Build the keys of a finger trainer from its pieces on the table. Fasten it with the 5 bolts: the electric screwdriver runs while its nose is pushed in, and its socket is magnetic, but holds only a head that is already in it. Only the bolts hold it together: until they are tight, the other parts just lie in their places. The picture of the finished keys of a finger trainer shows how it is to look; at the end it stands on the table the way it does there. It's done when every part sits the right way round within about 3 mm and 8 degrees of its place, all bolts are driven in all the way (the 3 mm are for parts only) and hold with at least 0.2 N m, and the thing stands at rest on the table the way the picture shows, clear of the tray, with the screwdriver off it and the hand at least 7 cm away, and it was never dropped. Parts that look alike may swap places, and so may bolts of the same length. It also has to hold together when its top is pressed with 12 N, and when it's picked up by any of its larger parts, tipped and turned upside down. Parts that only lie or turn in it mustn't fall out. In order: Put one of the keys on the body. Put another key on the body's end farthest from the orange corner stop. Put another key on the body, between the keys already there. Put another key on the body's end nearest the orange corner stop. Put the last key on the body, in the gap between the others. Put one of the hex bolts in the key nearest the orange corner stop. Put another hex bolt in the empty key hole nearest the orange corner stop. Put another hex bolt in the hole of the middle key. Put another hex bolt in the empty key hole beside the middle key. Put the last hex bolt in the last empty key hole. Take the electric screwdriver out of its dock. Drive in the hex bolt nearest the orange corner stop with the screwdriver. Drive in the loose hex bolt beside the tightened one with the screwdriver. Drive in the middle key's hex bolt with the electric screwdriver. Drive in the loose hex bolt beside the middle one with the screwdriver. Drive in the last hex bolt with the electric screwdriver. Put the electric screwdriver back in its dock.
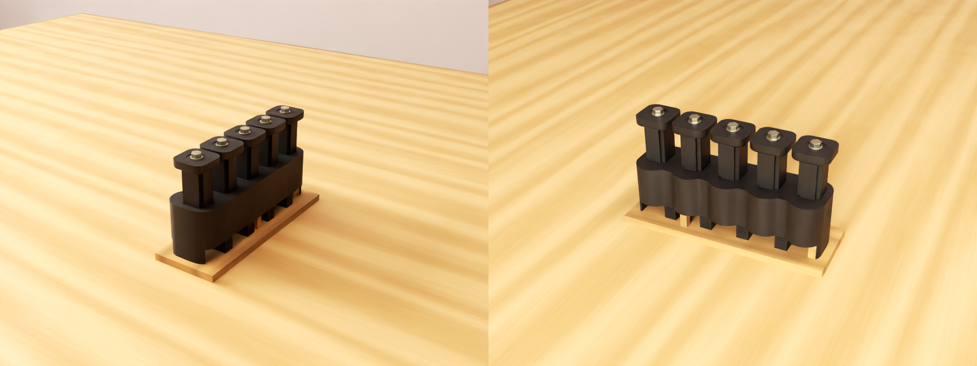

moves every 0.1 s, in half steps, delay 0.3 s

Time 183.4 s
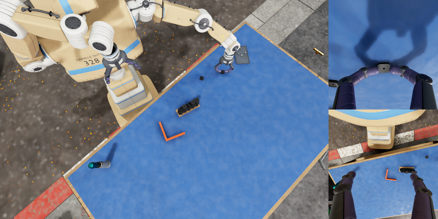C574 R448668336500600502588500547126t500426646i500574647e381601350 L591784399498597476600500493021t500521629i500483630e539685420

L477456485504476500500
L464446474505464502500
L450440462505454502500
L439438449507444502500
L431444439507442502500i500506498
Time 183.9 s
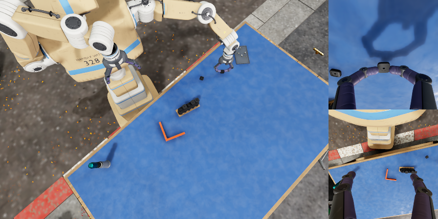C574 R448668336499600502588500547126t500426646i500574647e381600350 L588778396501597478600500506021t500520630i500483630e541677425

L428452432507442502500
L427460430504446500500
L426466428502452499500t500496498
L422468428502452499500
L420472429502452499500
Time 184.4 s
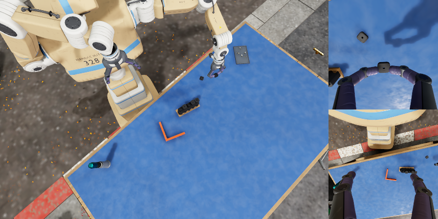C574 R448668336499600502588500547126t500426646i500574647e381601350 L573765383510598485586499550021t500520630i500483630e541667433

L421476430499454498500
L420476429499456496500
L418476429499454496500
L417480427499452496500e475486383
L420486429498452494500e461472374
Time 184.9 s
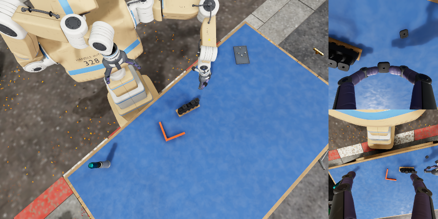C574 R448668336499600502588500547126t500426646i500574647e381601350 L551757362518598492553497585020t500520630i500483630e542665417

L419490427497450493500e444468370
Re506502498 L420494429494446491500e426472372
L425496431494442490500e414480381
Re505510496 L432504437493440488500
L437518445490440487500e413526416
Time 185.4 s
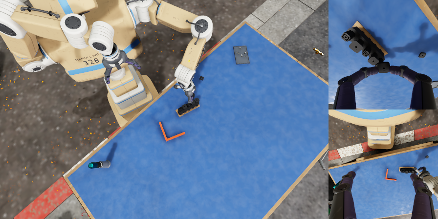C574 R448668336500600502588500547126t500426646i500574647e381600350 L529754341525597499510498599020t500520630i500483630e533661385

Re502512495 L450528460491448488500e418526434
L466522468492462490500
L479520485493478494500
L490518497496490495500
L497506499
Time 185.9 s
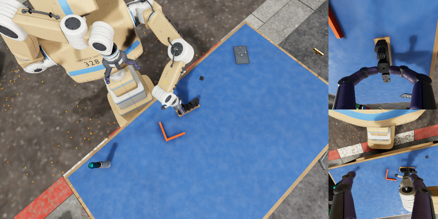C574 R448668336499600502588500547126t500426646i500574647e381602350 L515758327533594508463505593020t500520630i500483630e510662360

hold
hold
hold
hold
hold
hold
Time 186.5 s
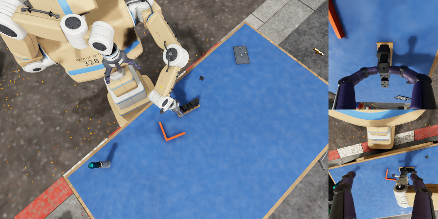C574 R448668336500600502588500547126t500426646i500574647e382600350 L512762325536593509453509588020t500520630i500483630e505666357

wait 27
L496498501499500503500
L499498503497500508500t500497499
L501500504493500514500i500505498
L501504504
L500506504
L496504501i500504498
hold
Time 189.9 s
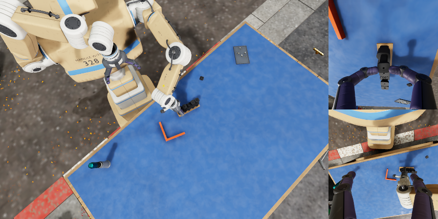C574 R448668336500600502588499547126t500426646i500574647e382600350 L513762325530595506453509588020t500520630i500483630e509665359

L496500501
hold
L498500501
L498496501
hold
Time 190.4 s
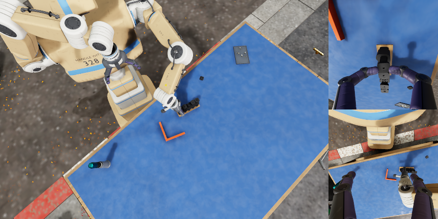C574 R448668336500600502588499547126t500426646i500574647e382600350 L513764325529596506453509588020t500520630i500483630e510667360

hold
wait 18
Li500504499
hold
hold
hold
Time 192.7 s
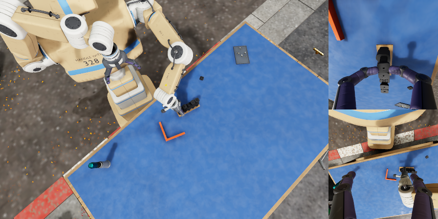C574 R448668336500600502588500547126t500426646i500574647e382600350 L513764325529596506453509588020t500520630i500483630e510667360

hold
hold
Li500504498
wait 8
L498496501500502500500
L497496499502504499500
hold
L497498499
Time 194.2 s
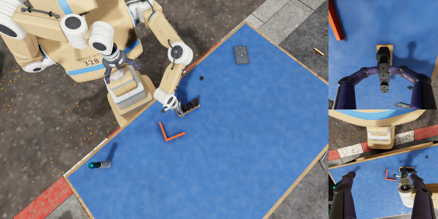C574 R448668336500600502588500547126t500426646i500574647e382600350 L513764325529596506453509588020t500520630i500483631e510667360

L500498500
L500498500498500501500
L503498501499500503500
L503496501500500506500
L503498503500500511500t500498499
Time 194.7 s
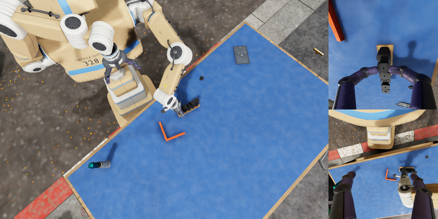C574 R448668336500600502588500547126t500426646i500574647e382600350 L513764325529595506454509589020t500520630i500483631e509667359

L503498501501500514500
L499498503504500516500t500497499i500505498
L497498503504500516500
L497498503503500512500
L496498501
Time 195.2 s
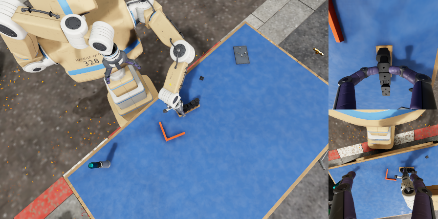C574 R448669336499600502588500547126t500426646i500574647e382600350 L514764325520598507454504589020t500520630i500484631e512666362

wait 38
Lt500498499i500503499
Lt500499500i500501500
Lt500502500i500498500
Lt500505500i500496500
Li500495500
Lt500503500
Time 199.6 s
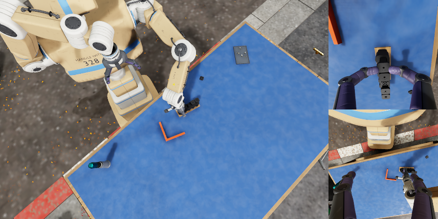C574 R448668336500600502588500547126t500426646i500574647e382600350 L513764325514599508454499589019t500520630i500483631e514667363

Li500497500
Lt500499500
Lt500505500i500493500
Li500494500
Lt500504500
hold
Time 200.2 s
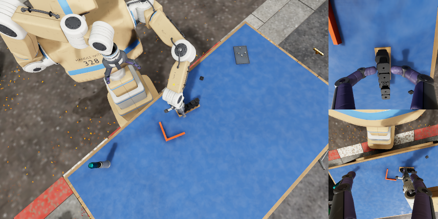C574 R448668336500600502588500547126t500426646i500574647e382600350 L513764325514599508454499589029t500524630i500478631e514667363

hold
hold
L498492501
L497484503
L497478503
L498472501
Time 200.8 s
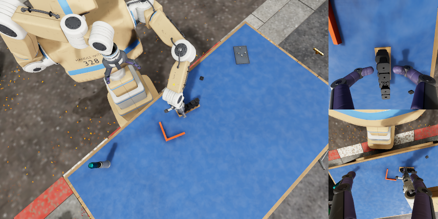C574 R448668336500600502588500547126t500426646i500574647e382600350 L513764325514599508454499589040t500529630i500472631e514667363

L496472501
L497476503
L497482503
L496490501
hold
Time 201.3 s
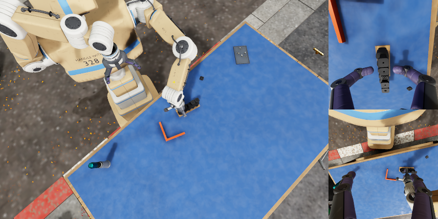C574 R448668336500600502588500547126t500426646i500574647e382600350 L513759325514599508454499589040t500529630i500472631e515664363

hold
hold
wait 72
L496490501
L496482501
L498472501
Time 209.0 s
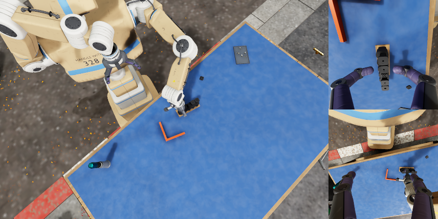C574 R448668336500600502588500547126t500426646i500574647e382600350 L513757325514599508454499589040t500529630i500472631e515662364

L498462501e498472501
Re503502497 L499458503e496462500
L499458503
L498464501
L497476503
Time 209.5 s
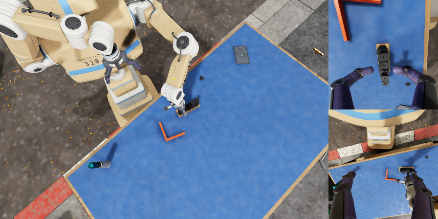C574 R448669336500600502588499547126t500426646i500574647e381601350 L513752325514599508454499589040t500529630i500472631e515659364

L498484501
L498492501
hold
hold
hold
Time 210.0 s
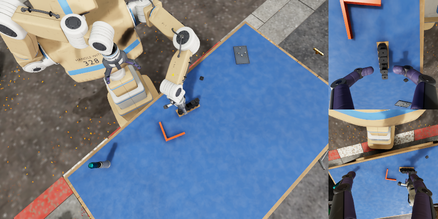C574 R448669336499600502588500547126t500426646i500574647e382600350 L513745325514599508454499589040t500529630i500472631e516653365

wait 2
B500503502
B499513506
B497526512
B496538518
B495546522
B494551524
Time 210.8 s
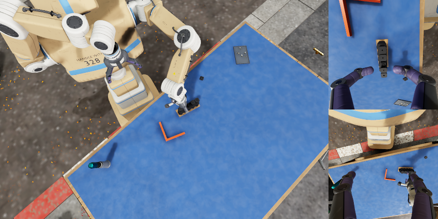C574 R451668338500600502588499548126t500426646i500574647e384600351 L517745328514599509452499588040t500529630i500472631e518653367

B494551524
B494549523
B495539519
B497528514
B499515507
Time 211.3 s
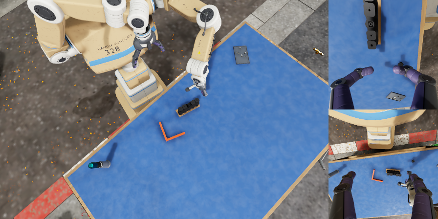C574 R478668358499600502583500555126t500426646i500574647e408600364 L544745353513599509445499584040t500529630i500472631e540653391

B500510504
B500517508
B501530514
B501542519
B501550522
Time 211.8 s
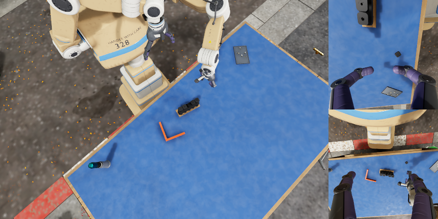C574 R488668366500600502581499558126t500426646i500574647e420600371 L554745364513599510442499581040t500529630i500472631e550653404

B502554524
B502553524
B501545521
B500536516
B500522510
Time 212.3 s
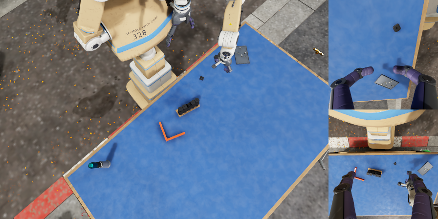C574 R514669387499600502576500565126t500426646i500574647e443600384 L580745389511599511436499577040t500529630i500472631e571653426

hold
hold
hold
hold
hold
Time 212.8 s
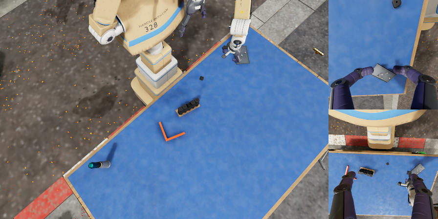C574 R525668397499600502574500568126t500426646i500574647e457600393 L591745402511599511433499574040t500529630i500472631e583653441

hold
hold
hold
hold
hold
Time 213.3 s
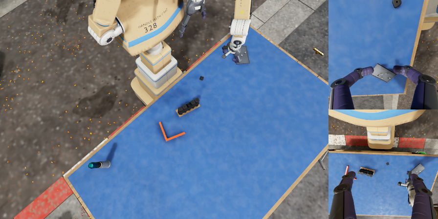C574 R525669397499600502573500568126t500426646i500574647e458600393 L592745402511599511433499574040t500529630i500472631e583653442

hold
hold
hold
hold
hold
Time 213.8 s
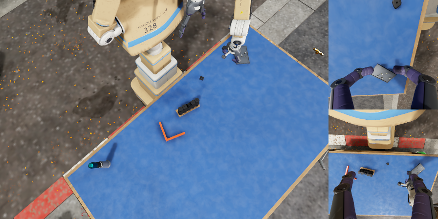C574 R525668397499600502574500568126t500426646i500574647e457600393 L591745402511599511433499574040t500529630i500472631e583653441

hold
L496496500498504501500
L493494498496510501500
L490492497495520504500t500499500i500501500
L486492493490532506500
L480494488486544508500t500499500
L473496485484554509500t500499500i500501500
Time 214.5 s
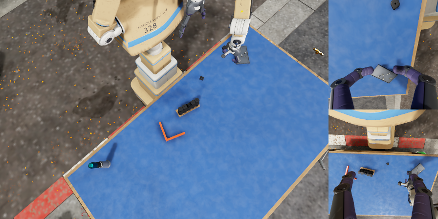C574 R525668397499600502574500568126t500426646i500574647e457600393 L591744402511599509437500577040t500529630i500472631e584652442

L468500480479562506500t500499499i500503499
L463504478478564504500t500497499i500506498
L459508473477564503500t500495498i500508497e511506523
L455512468477562501500t500499500i500499500
L454516465475560497500i500498501
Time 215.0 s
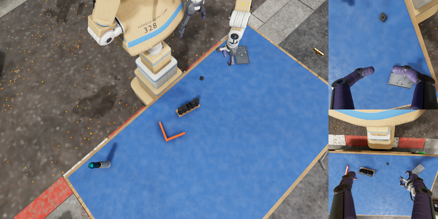C574 R525668397499600502574499568126t500426646i500574647e457600393 L585744397504599490480510597036t500527630i500474631e588651451

L452518465474560493500i500496502
L449522464472560490500i500499501
L447524463470560488500e503528501
Re506498498 L447526463471558486500
L445528464469558482500
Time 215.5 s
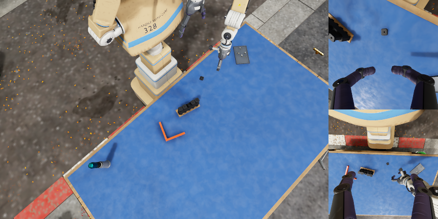C574 R525668397499600502574499568126t500426646i500574647e457601393 L573749388495595469537531588033t500525630i500476630e591655455

L447528463467556481500
L451534470466554479500
L455532473466552475500e500568511
L457534472465550471500
L462536474462548470500e491572510
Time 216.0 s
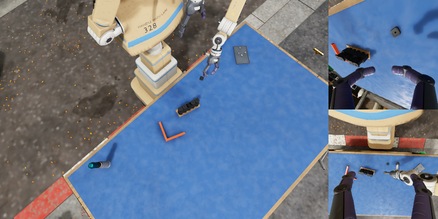C574 R525669397499600502574500568126t500426646i500574647e457600393 L559757378487584448580540545033t500525630i500476630e591664453

L468538478462546470500e488576513
L472540483464542469500
L478542487467536470500e480574514
L484540491471528475500
L490536496480518482500
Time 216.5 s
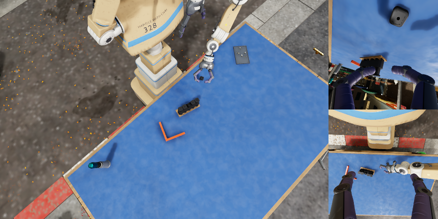C574 R525669397499600502574500568126t500426646i500574647e457600393 L549767370479569431597522492033t500525630i500476630e589682455

L492530497487512490500e483540505
L495520498
L498508501497500499500
hold
L498500501
